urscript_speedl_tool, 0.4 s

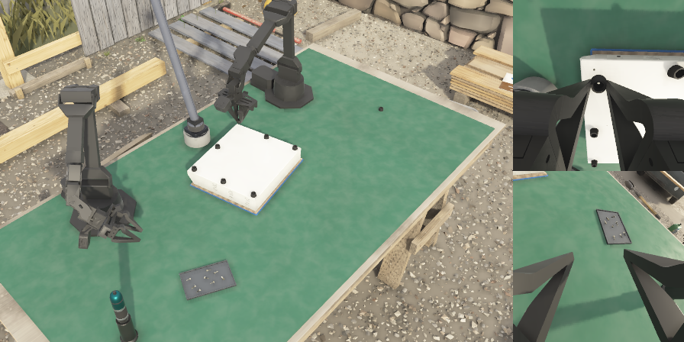R -361 1157 996, 82 56 -13, 11 -38 -92, 60. L -79 1166 1560, 0 100 -1, 83 0 -56, 18. Camera 1271, -1 67 74, 100 1 0

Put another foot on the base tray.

speedl(in_tool([-0.127, 0.186, -0.038, -0.57, 0.05, 0.88]), a=5) # right
rq_move(24) # right
speedl(in_tool([0.001, -0.001, 0.003, 0.00, 0.00, 0.00]), a=5) # left
rq_move(202) # left
